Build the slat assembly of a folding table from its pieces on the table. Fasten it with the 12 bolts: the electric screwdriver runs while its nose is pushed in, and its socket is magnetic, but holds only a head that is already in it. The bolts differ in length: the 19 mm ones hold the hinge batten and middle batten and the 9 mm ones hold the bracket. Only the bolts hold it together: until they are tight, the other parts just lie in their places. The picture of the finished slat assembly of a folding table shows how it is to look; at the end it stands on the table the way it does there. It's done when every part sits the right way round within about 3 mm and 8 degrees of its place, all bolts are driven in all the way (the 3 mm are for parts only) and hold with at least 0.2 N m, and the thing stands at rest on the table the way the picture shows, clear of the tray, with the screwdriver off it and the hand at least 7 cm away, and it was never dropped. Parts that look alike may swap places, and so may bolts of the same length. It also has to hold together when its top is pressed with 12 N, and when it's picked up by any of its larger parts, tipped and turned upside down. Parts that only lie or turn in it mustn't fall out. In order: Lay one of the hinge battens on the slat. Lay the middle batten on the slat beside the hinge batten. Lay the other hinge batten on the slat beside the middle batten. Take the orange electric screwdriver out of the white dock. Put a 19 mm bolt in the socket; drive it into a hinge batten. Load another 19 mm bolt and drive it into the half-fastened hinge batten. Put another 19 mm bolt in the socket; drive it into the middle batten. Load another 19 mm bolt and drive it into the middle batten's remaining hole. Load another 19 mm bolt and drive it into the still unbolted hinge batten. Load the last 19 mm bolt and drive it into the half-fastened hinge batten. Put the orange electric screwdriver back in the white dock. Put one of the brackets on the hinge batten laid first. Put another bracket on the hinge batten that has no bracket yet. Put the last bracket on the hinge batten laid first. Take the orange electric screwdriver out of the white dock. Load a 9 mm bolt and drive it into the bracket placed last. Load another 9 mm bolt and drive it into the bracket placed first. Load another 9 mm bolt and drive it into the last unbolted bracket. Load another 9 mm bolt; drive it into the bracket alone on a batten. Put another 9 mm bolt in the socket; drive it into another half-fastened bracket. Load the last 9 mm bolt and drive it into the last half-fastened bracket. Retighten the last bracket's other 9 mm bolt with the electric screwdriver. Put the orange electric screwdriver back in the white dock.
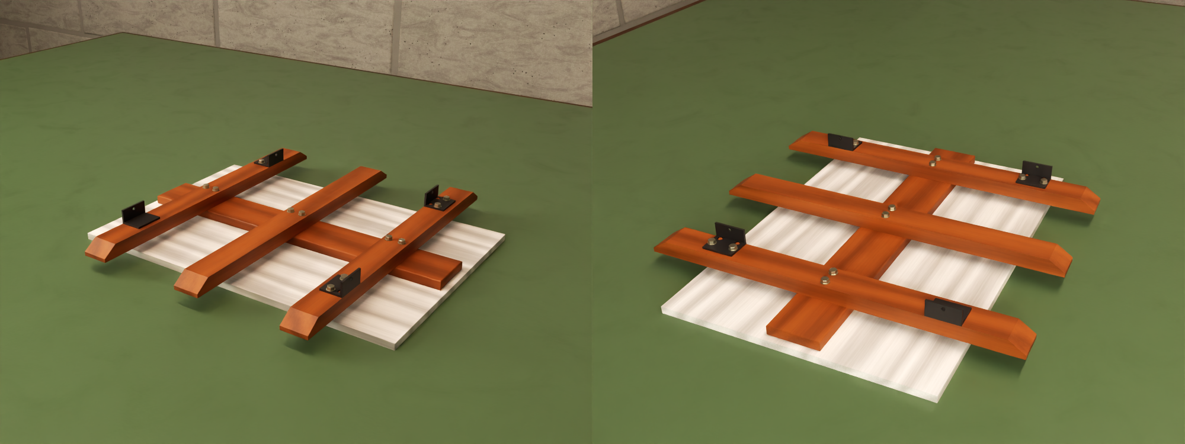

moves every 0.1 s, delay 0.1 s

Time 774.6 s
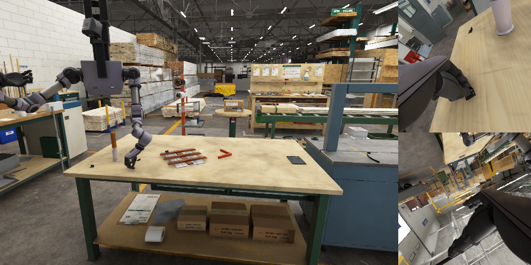C515 R266497538558460429582526551096t515488623i526602626m505606625r484606622l460603603e209546628 L383648598501600500595499532000t515458624i521446625m505446625r489460560l473462554e377577673

Lr500499497l500499498
Ll500499498
hold
Lr500499499l500499499
Lr500498499l500499499
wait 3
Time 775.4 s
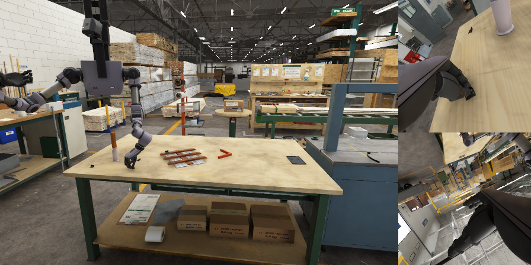C515 R266497538558460429582526551096t515488623i526602626m505606625r484606622l460603603e209546628 L383648598500600500595499532000t515458624i521446625m505446625r488457556l472460551e377577673

hold
hold
hold
hold
hold
hold
hold
hold
hold
Li499507497
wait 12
Lt502488495
hold
hold
Lt502489496
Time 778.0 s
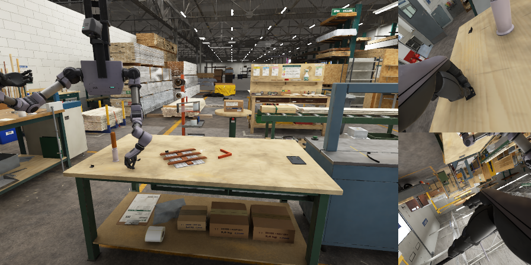C515 R266497538558460429582526551096t515488623i526602626m505606625r484606622l460603603e209546628 L383648598500600500595499532000t515458624i521446625m505446625r488457556l472460551e377577673

Lm500504498
hold
L500492500
L501478500
L504465500500498500500
L509457499500495500500
L521463501500488501500
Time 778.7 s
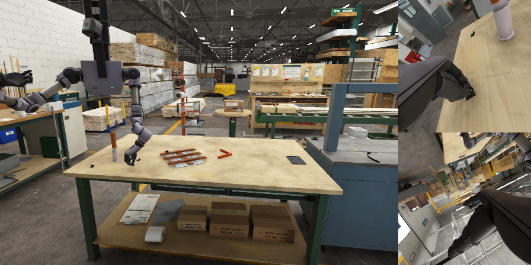C515 R266497538558460429582527552096t515488623i526602626m505606625r484606622l460603603e209546628 L384640598501600500595499532000t515458624i521446625m505446624r488457556l472460551e377578675

L536478504500478501500
L547494507499471501500
L549500509499469501500
L548500508499469501500
L548499507499468501500
